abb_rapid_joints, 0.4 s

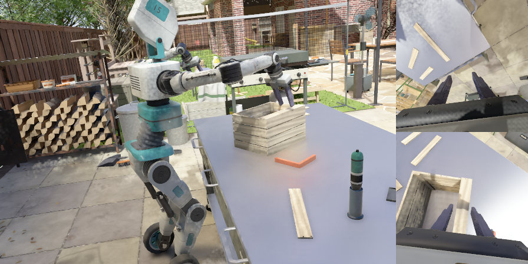R joints 108 64 -104 88 -87 68 12, 587 -382 983, 41 10 -91, 22 -98 0, 55. L joints 101 75 -79 117 -101 89 -100, 491 373 1058, 49 8 -86, -57 78 -25, 62. Torso joints 337. Base. Camera -510 -1677 1380, 40 87 -29, 89 -44 -11
T_ROB_R: MoveAbsJ [107.8,63.5,-104.2,88.2,-87.0,67.6,12.0], vmax, fine, tool0;
T_ROB_R: g_MoveTo 55.4;
T_ROB_L: MoveAbsJ [101.5,75.0,-79.1,117.0,-100.8,89.2,-99.5], vmax, fine, tool0;
T_ROB_L: g_MoveTo 62.3;
Set_torso [336.9];
Set_base [0.0,0.0,0.0];

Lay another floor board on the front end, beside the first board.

T_ROB_R: MoveAbsJ [111.9,56.8,-102.4,90.1,-83.5,80.5,12.3], vmax, fine, tool0;
T_ROB_R: g_MoveTo 62.4;
Set_base [0.0,-0.1,0.0];
